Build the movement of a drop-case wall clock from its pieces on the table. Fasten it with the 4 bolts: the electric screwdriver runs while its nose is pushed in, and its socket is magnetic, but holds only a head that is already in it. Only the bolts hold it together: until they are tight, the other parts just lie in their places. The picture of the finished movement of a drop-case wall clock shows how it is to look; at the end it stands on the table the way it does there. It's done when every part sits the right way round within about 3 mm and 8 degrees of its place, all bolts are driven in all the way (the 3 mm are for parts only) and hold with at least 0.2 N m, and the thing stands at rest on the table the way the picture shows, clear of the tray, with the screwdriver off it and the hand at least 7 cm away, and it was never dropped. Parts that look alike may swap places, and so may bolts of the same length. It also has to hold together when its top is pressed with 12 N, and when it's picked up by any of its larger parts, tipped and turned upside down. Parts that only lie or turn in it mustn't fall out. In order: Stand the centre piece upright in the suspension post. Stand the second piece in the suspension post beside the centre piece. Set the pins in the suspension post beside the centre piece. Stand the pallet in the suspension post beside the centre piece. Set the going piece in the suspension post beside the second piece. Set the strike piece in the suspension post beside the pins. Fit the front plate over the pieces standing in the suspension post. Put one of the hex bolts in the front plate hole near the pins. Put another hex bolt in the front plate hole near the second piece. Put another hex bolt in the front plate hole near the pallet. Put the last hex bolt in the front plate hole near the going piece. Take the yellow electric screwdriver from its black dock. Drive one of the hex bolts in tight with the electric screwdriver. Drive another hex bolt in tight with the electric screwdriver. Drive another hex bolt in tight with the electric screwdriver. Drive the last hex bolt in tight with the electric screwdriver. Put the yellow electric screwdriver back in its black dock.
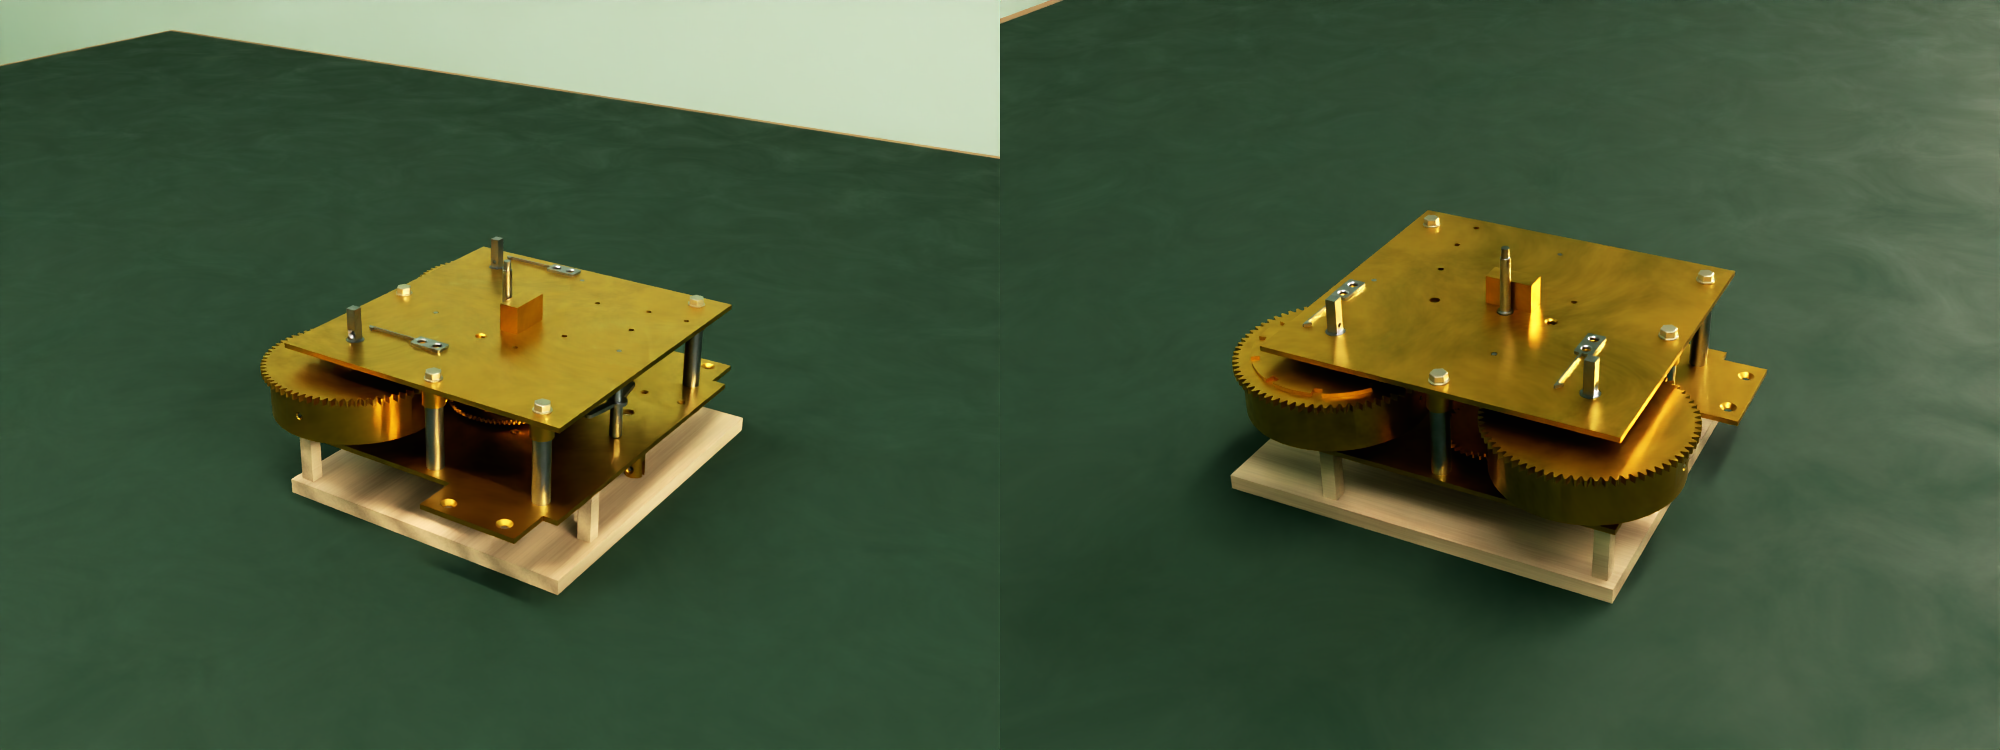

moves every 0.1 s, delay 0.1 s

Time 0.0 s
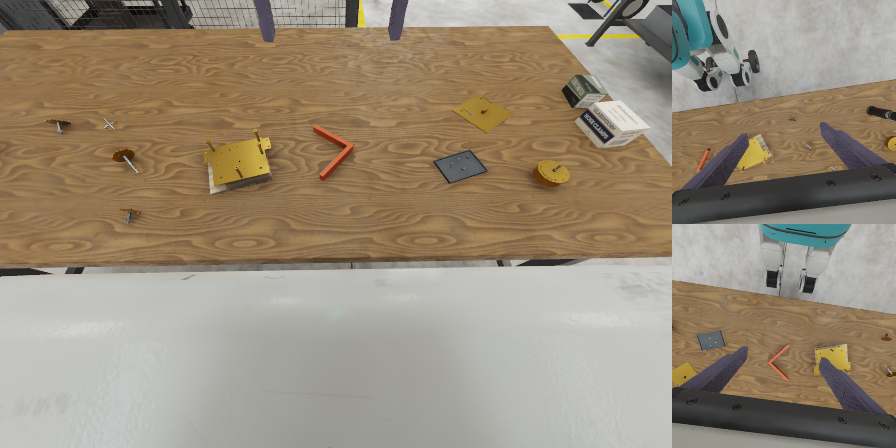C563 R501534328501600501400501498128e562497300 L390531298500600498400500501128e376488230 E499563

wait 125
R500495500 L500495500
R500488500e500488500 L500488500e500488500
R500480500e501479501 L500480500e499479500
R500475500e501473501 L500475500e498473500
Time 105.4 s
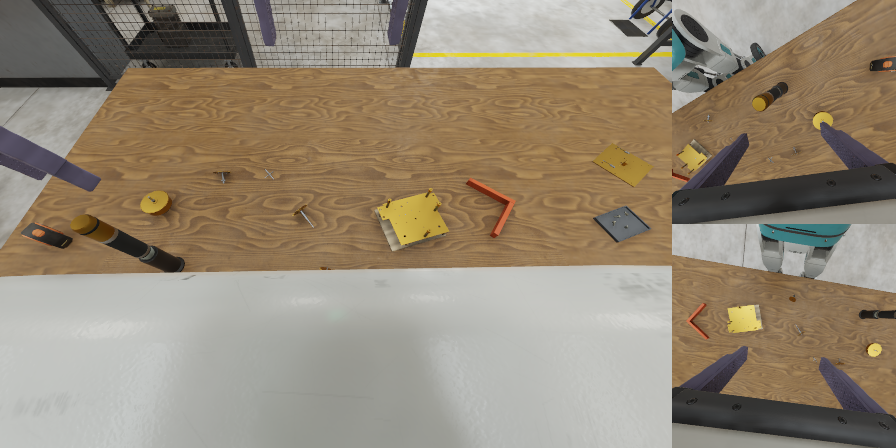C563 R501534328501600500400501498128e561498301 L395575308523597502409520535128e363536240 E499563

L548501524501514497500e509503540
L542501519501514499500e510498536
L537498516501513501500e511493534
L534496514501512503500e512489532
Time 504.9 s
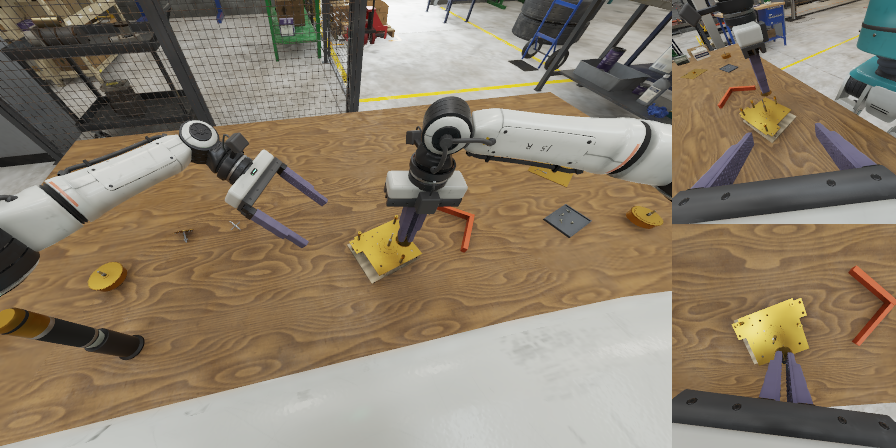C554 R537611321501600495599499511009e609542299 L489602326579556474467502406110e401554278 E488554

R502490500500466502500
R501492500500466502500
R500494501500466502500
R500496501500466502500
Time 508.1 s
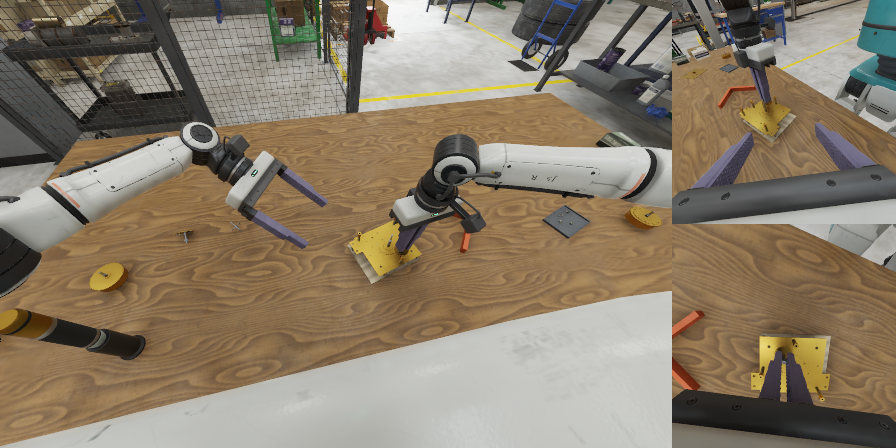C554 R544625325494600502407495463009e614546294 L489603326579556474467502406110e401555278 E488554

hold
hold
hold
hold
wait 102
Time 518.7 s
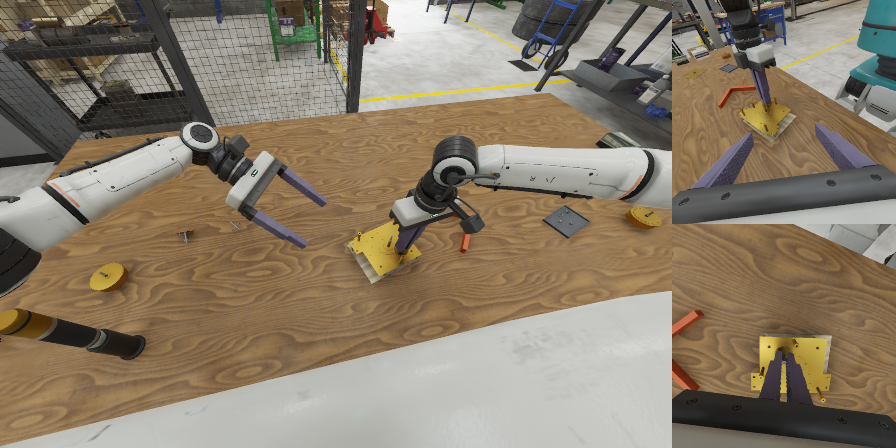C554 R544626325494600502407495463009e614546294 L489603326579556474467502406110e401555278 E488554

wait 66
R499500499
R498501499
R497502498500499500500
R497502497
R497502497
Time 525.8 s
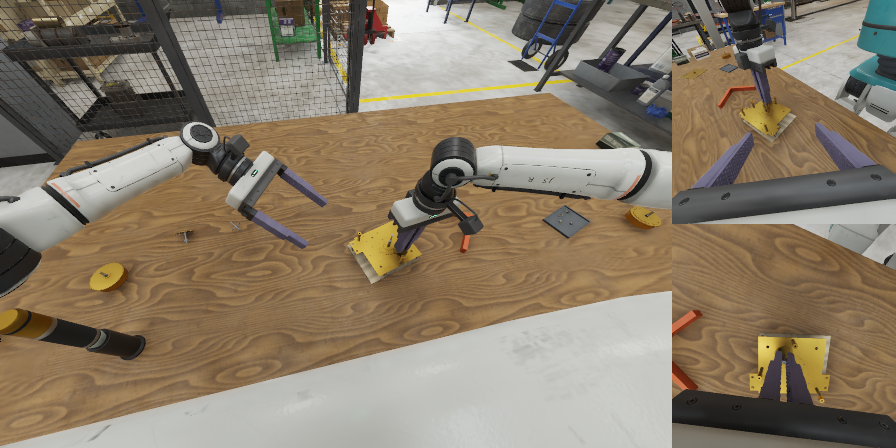C554 R543626325494600502408495462009e613546294 L489603326579556474467502406110e401555278 E488554

R497502497500499499500
R497502497
hold
R500502500
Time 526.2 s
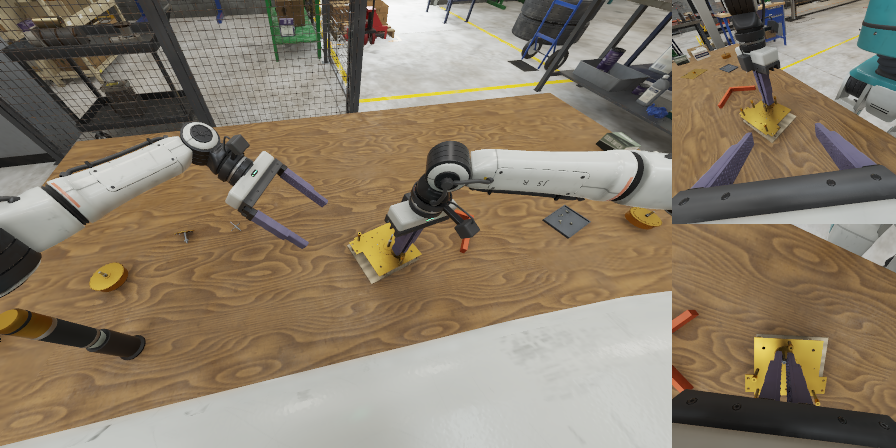C554 R542627324495600502408496461009e612547295 L489603326579556474467502406110e401555278 E488554

hold
R500502500
hold
hold
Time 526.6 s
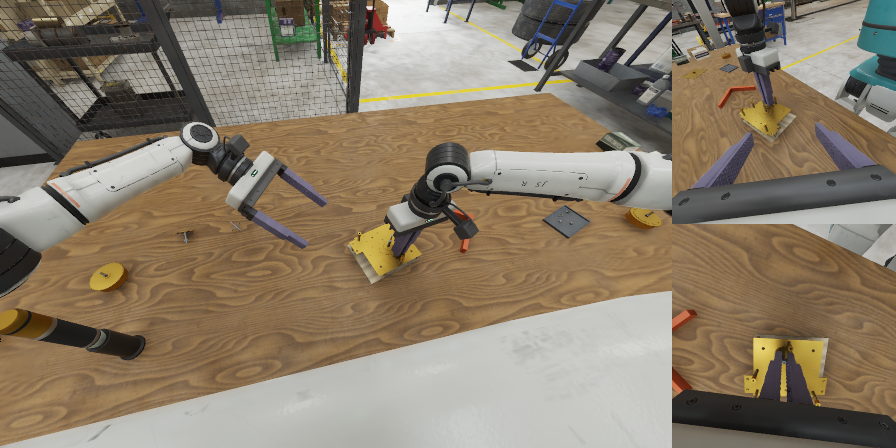C554 R542628324495600502408496461009e612547295 L489603326579556474467503406110e401555278 E488554

hold
hold
hold
hold
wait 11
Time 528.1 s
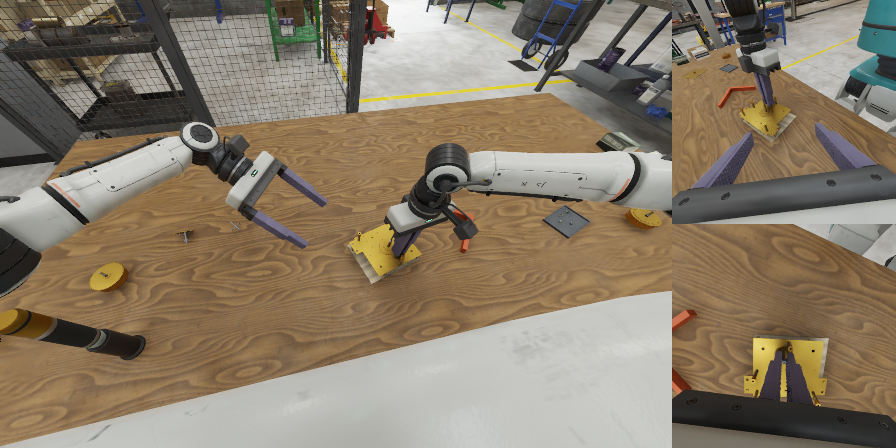C554 R542628324495600502408496461009e612547295 L489603326579556474467502406110e401555278 E488554

hold
hold
hold
hold
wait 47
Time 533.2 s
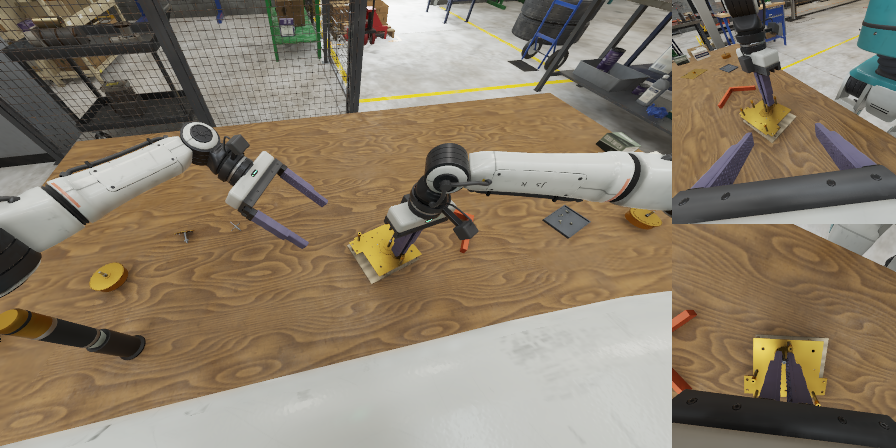C554 R542628324495600502408496461009e612547295 L489603326579556474467503406110e401555278 E488554

hold
hold
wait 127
R500499500
R500498500
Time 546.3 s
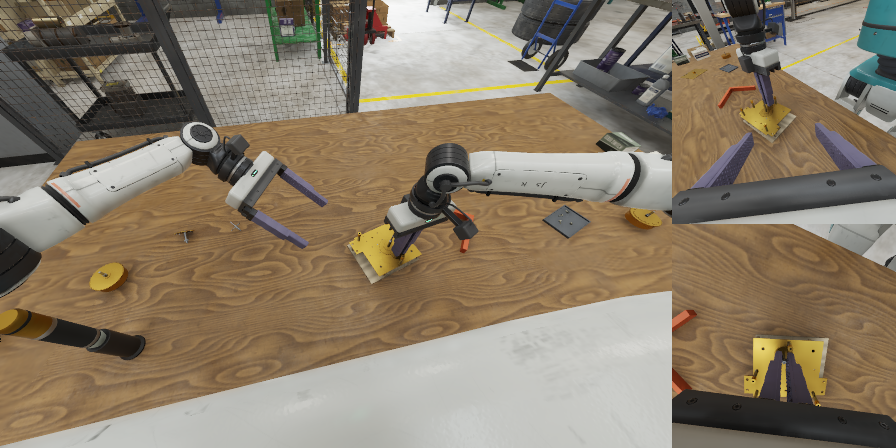C554 R542628324495600502408496461009e612547295 L489603326579556474467502406110e401555278 E488554

R500498500
R500498500
R500498501
hold
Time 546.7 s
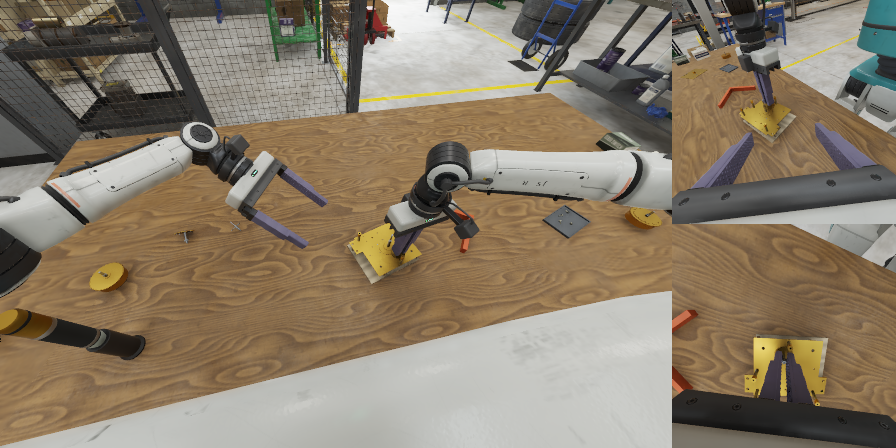C554 R542627324495600502408496461009e612547295 L489603326579556474467503406110e401555278 E488554

hold
hold
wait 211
R500499499
R500496499
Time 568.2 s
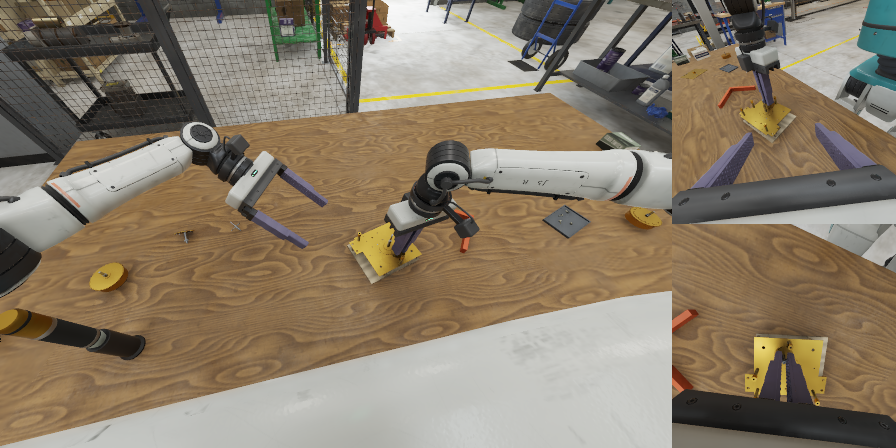C554 R542627324495600502408496461009e612547295 L489603326579556474467502406110e401555278 E488554

R500493500
R500489501500501500500
R500486501500503500500
R500485500500508500500
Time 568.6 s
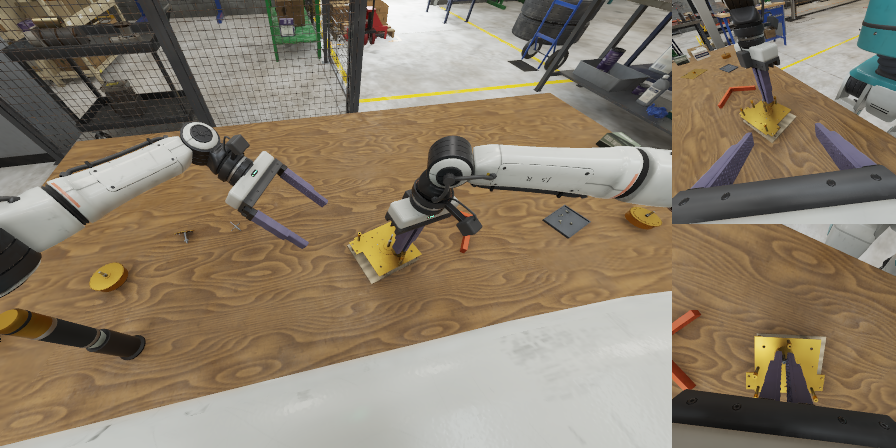C554 R542623324495600503407496462009e613545295 L489603326579556474467502406110e401555278 E488554

R500485500499513500500
R501488502500518500500
R501492502500523500500
R502497501500528500500e499497501
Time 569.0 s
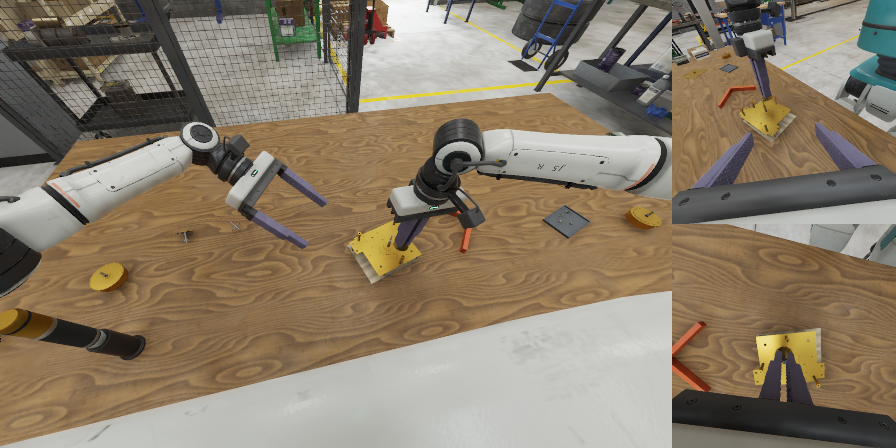C554 R542617324495600504401496484009e613544295 L489603326579556474467502406110e401555278 E488554

R502499502500531500500
R502501502500531500500
R502503502500529500500
R502507501500524500500
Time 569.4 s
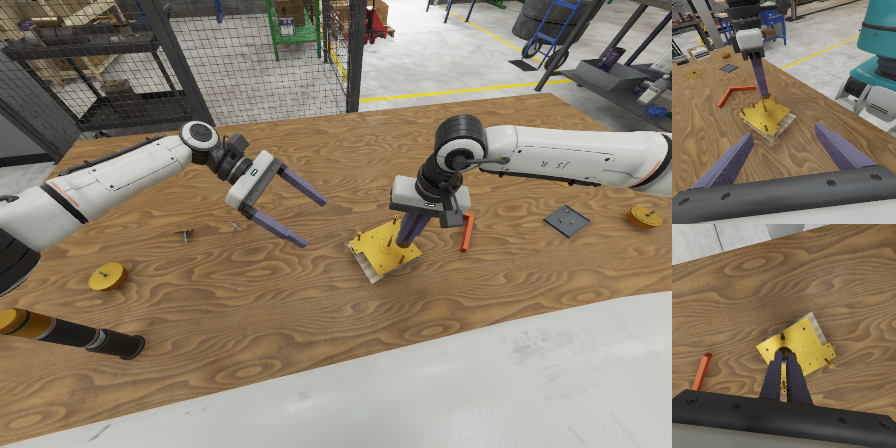C554 R543617323498600505405496530009e613544295 L489602326579556474467503406110e401555278 E488554

R501509501500518500500
R501512500500512500500
R501513501500508500500
R500512500
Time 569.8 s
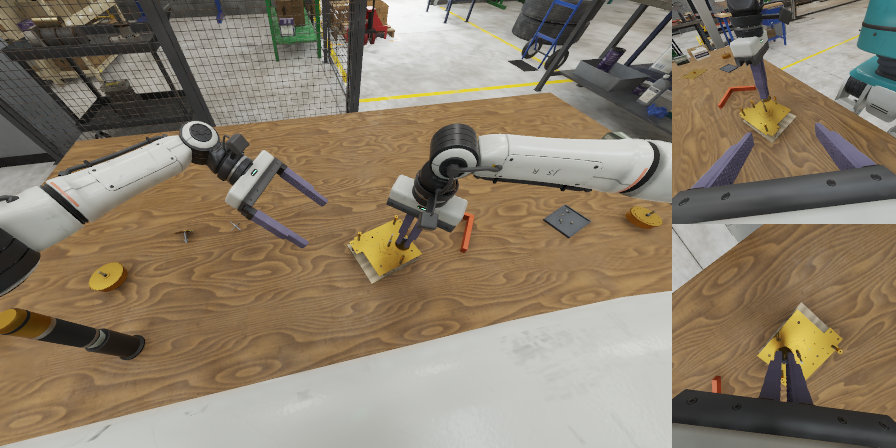C554 R544621323499600506415496552009e612546295 L489602326579556474467503406110e401555278 E488554

R500511500
R500508500
R500505499
hold
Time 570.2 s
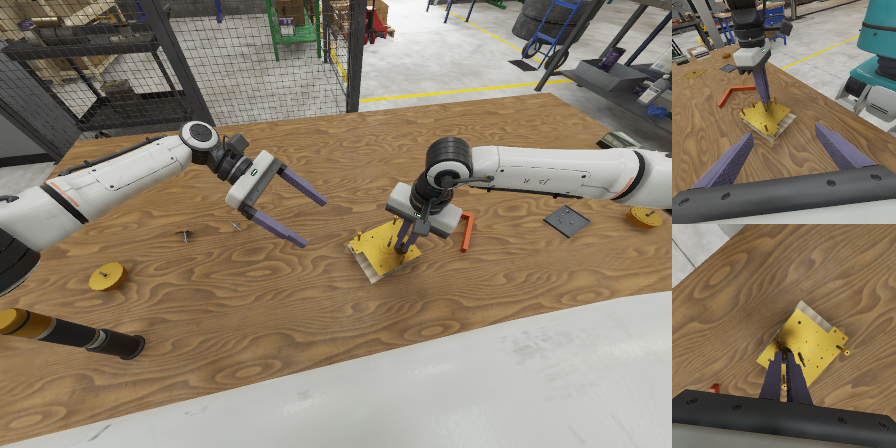C554 R544625323499600506416496554009e612547295 L489602326579556474467502406110e401555278 E488554

hold
hold
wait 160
R499500500
R498501499
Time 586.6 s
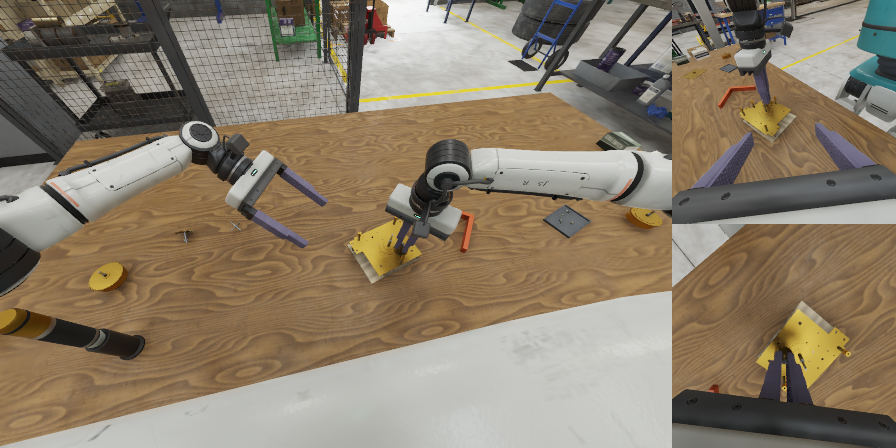C554 R544625322499600506416496554009e612547295 L489602326579556474467503406110e401555278 E488554

R497501497
R496501496
R497501497
R498502498
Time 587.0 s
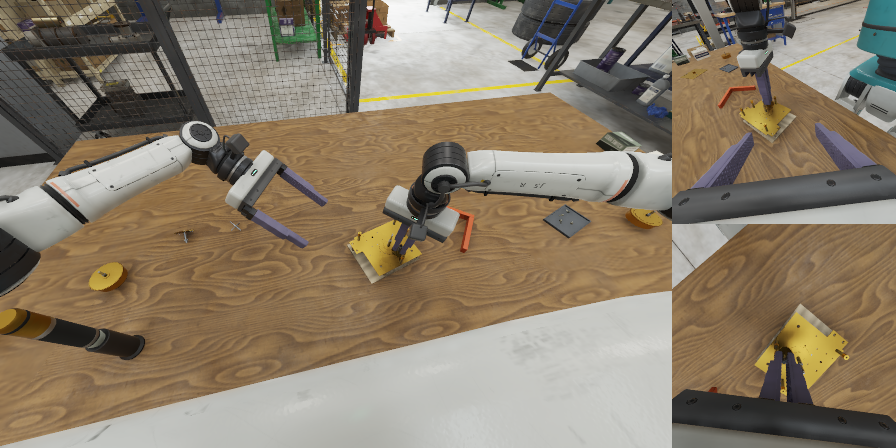C554 R542626321499600506416496554009e611548296 L489602326579556474467502406110e401555278 E488554

R499502499
R500502500
R500502500
hold
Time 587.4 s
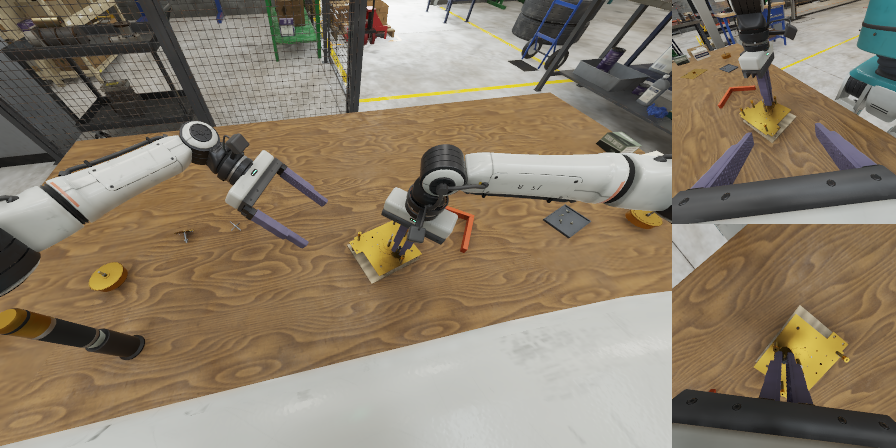C554 R542627321499600506416496554009e611548296 L489602326579556474467503406110e401555278 E488554

R500501500
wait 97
R500500500
R500499500
hold
R501500500
hold
hold
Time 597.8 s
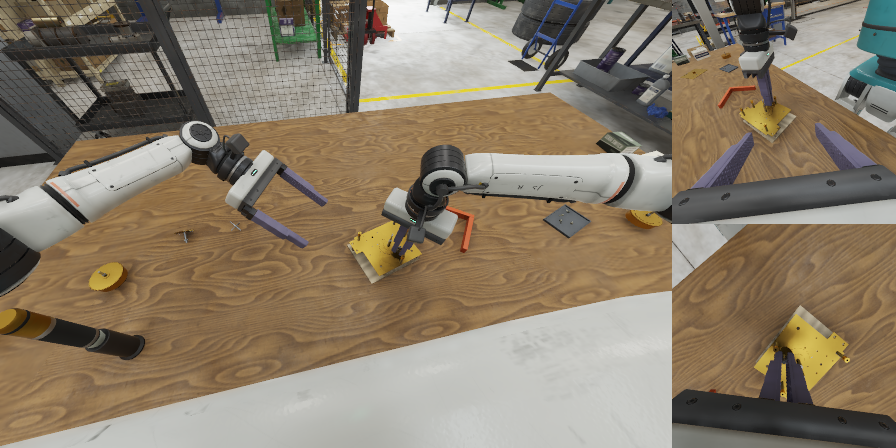C554 R542627321499600506416496554009e611548296 L489602326579556474467502406110e401555278 E488554

hold
R499500500
hold
hold
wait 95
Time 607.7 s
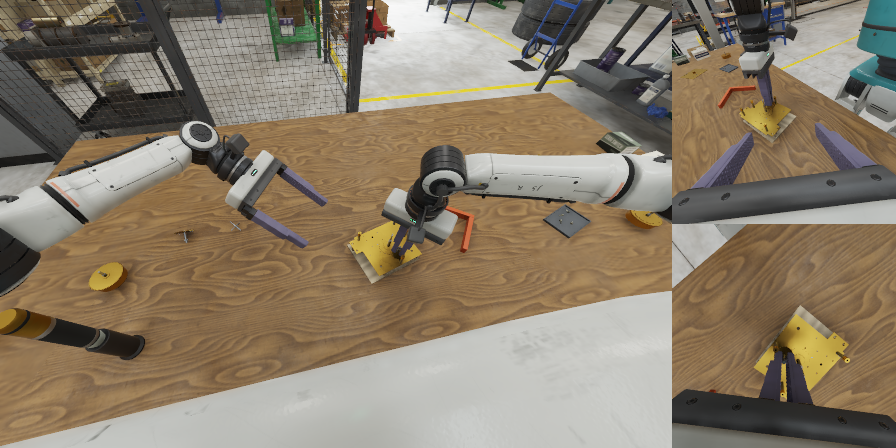C554 R542627321499600506416496554009e611548296 L489602326579556474467502406110e401555278 E488554

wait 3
R501499501
hold
R501500501
hold
hold
R500501499
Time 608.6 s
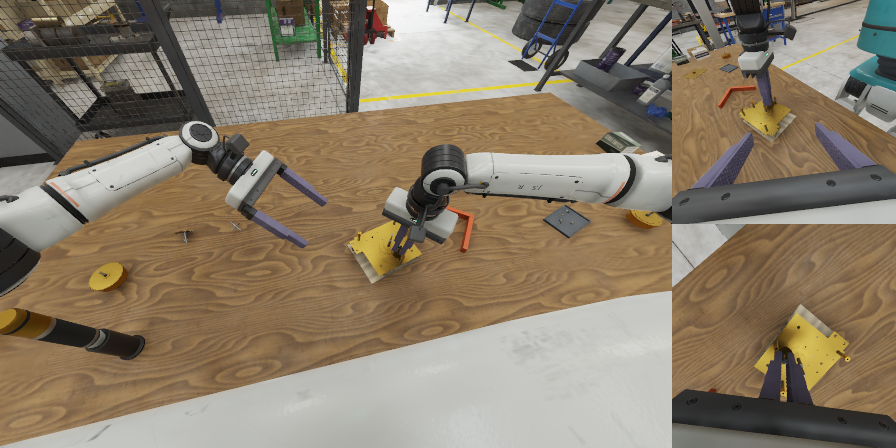C554 R542627321499600506416496554009e611548296 L489602326579556474467502406110e401555278 E488554

hold
hold
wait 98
R499500501
hold
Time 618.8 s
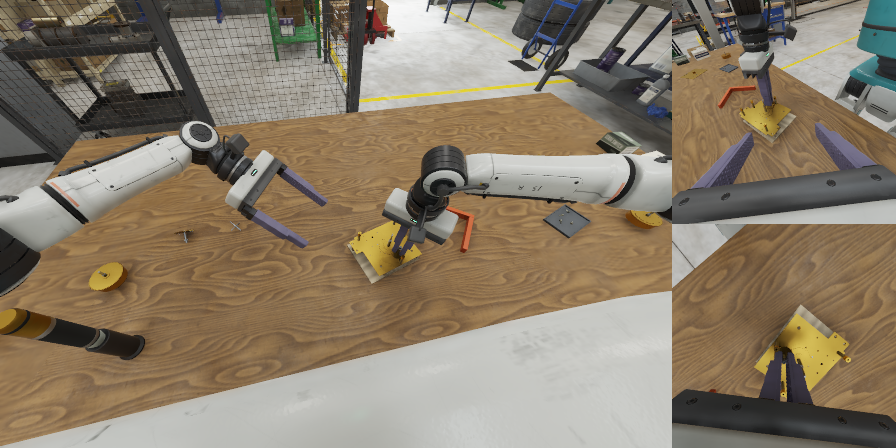C554 R542627321499600506416496554009e611548296 L489602326579556474467503406110e401555278 E488554

hold
R499500500
hold
hold
R500501500
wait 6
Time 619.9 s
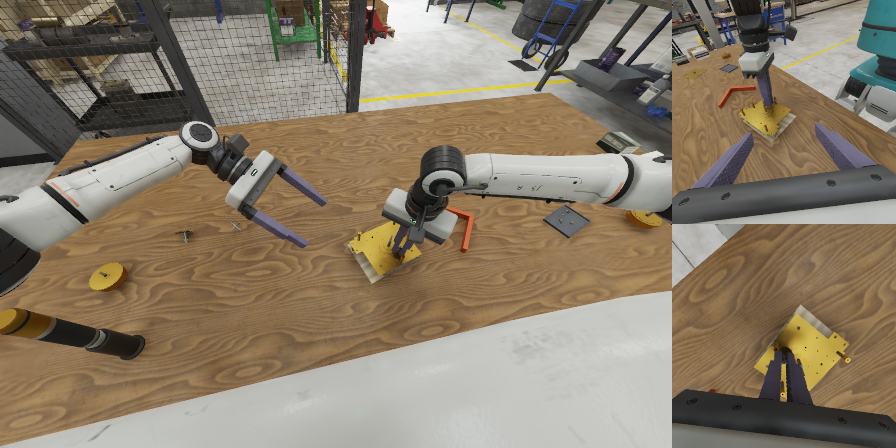C554 R542627321499600506416496554009e611548296 L489602326579556474467503406110e401555278 E488554

hold
hold
hold
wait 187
R500499500
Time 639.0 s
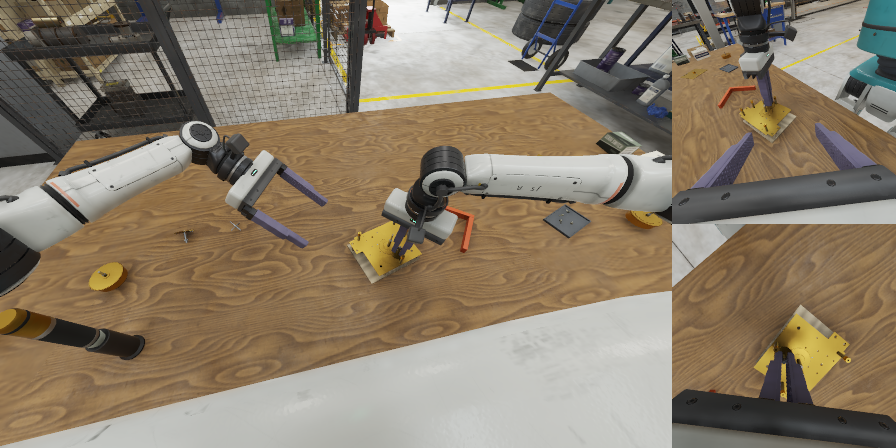C554 R542627321499600506416496554009e611549296 L489602326579556474467503406110e401555278 E488554

R500498500
R500497500
R500497500
R500498500
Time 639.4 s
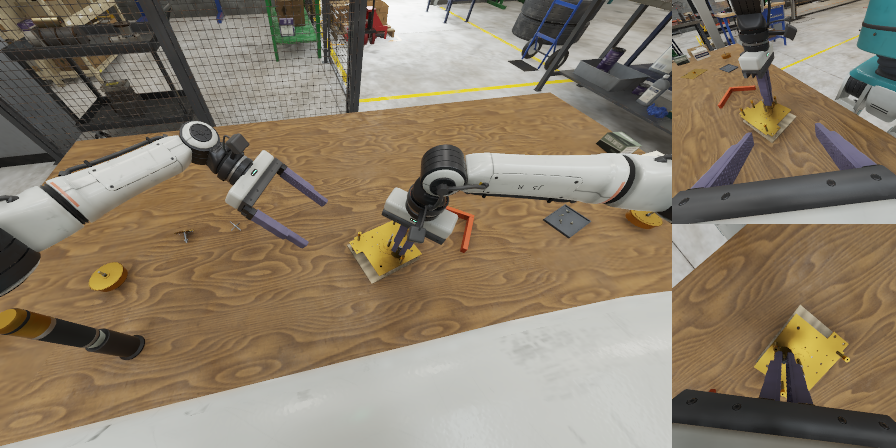C554 R542626321499600506416496554009e611548296 L489602326579556474467503406110e401555278 E488554

hold
hold
hold
hold
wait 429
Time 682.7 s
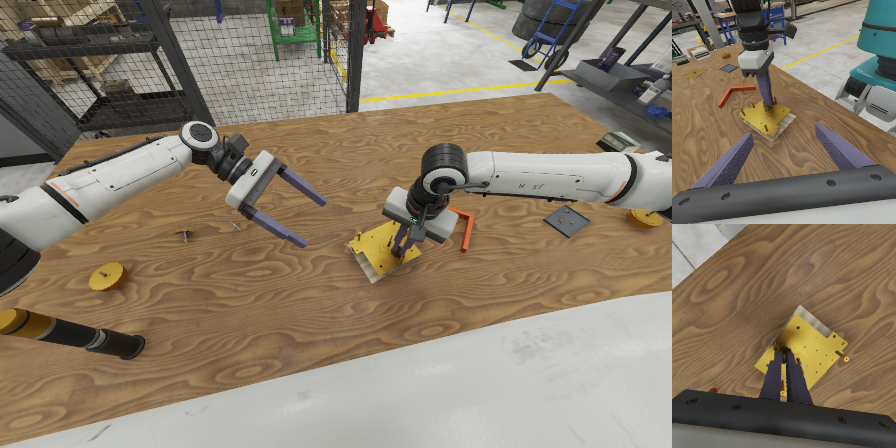C554 R542626321499600506416496554009e611548296 L489602326579556474467502406110e401555278 E488554

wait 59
R500499500
R500496500
R500493500
R501489500500501500500
R501485501500503500500
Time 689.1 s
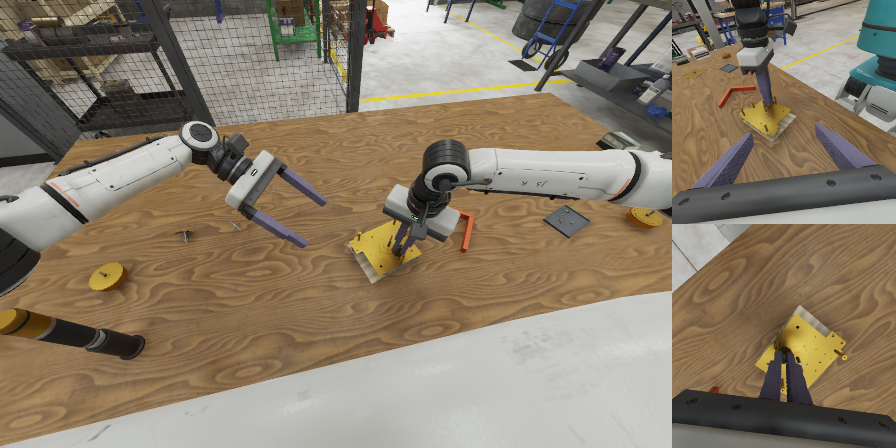C554 R542623321499600506416496554009e612547296 L489602326579556474467502406110e401555278 E488554

R500480501500508500500
R500478500499514500500e500489503
R500478500499520500500
R500479500499526500500
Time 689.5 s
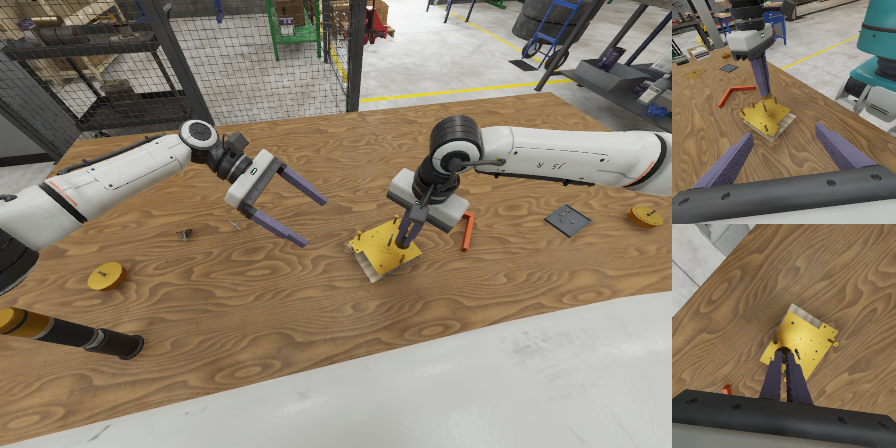C554 R542612321500600505429496570009e612542296 L489601326579556474467502406110e401554278 E488554

R501483500498530501500
R501489500498532501500
R501492501499534500500
R501494502499534500500
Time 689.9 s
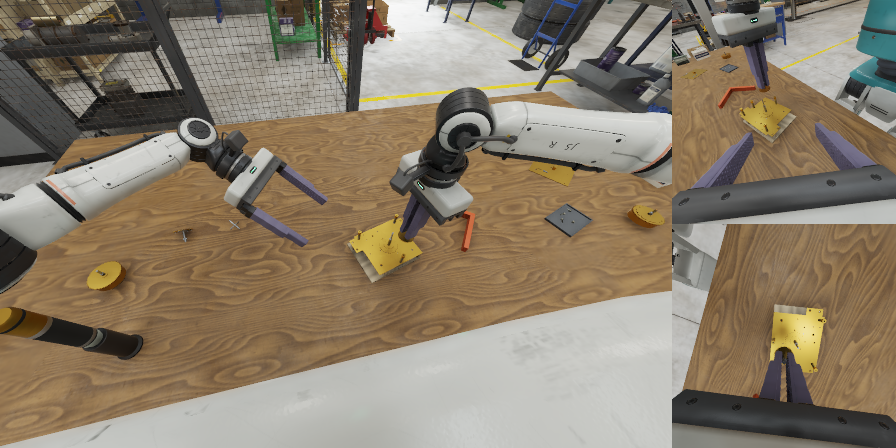C554 R542607320501600503470498595009e611540297 L489601326579556474467503406110e401554278 E488554

R501497502499534500500
R501499501499534500500
R501499501500534500500
R501500501500534500500
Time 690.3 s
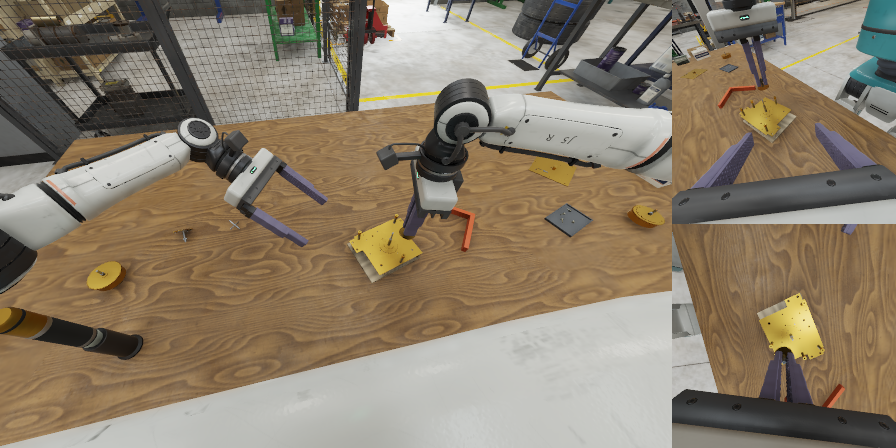C554 R541606320502600501521499598009e611541298 L489601326579556474467502406110e401554278 E488554

R501502500500534499500e499498501
R501504500500534499500
R501506501500534499500
R500509502500534500500
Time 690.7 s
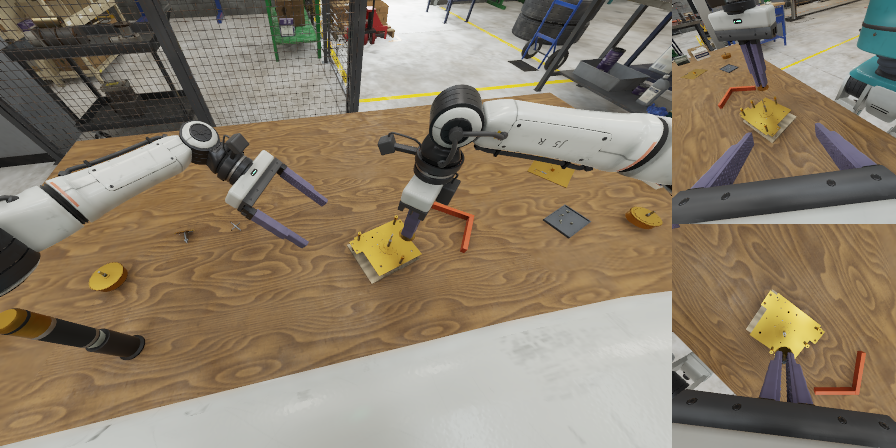C554 R540609321503600499567498574009e610543298 L489602326579556474467502406110e401555278 E488554

R500512502500533500500
R501514501500531499500
R501516500500526499500
R500518501500520499500
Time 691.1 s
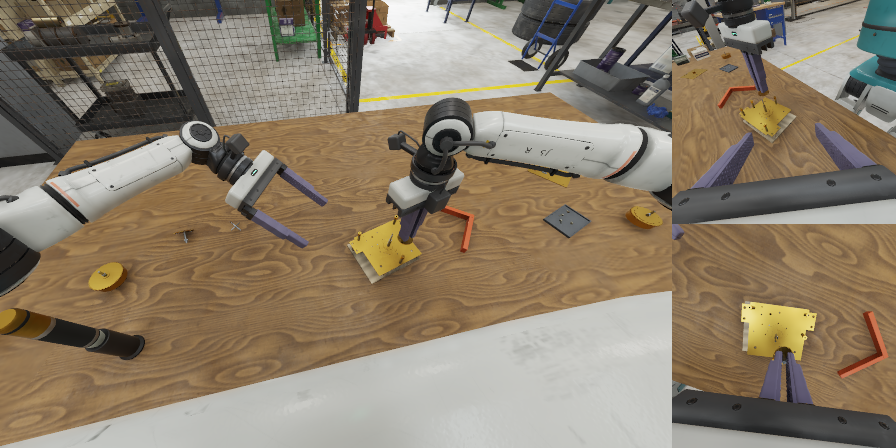C554 R539615322504600497593498537009e609546298 L489602326579556474467502406110e401555278 E488554

R500519500500514499500
R501518499501509500500
R501516499
R500513499
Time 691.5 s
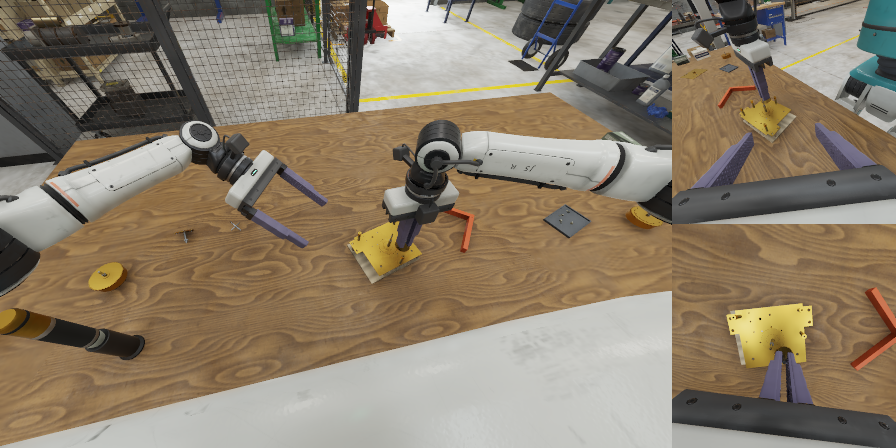C554 R539623322504600497597497522009e609549298 L489602326579556474467503406110e401555278 E488554

R499509499500500500500
R500505500
hold
R500501500
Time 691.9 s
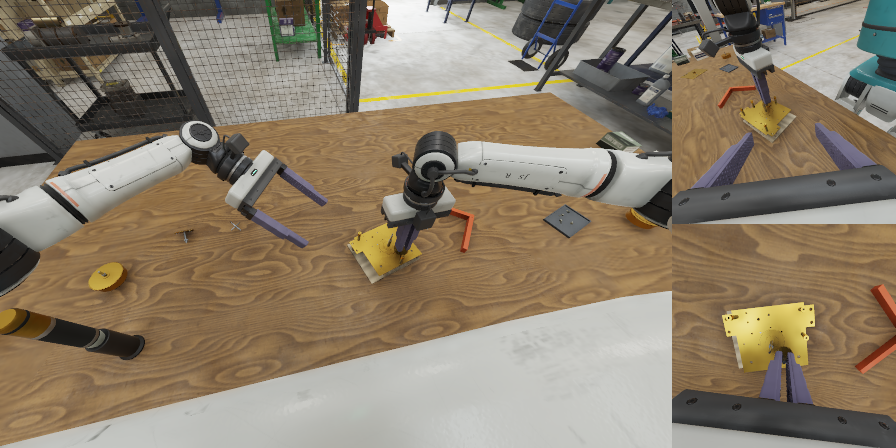C554 R539625322504600497597497522009e608550298 L489602326579556474467503406110e401555278 E488554

hold
hold
hold
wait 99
R500499500499503500500
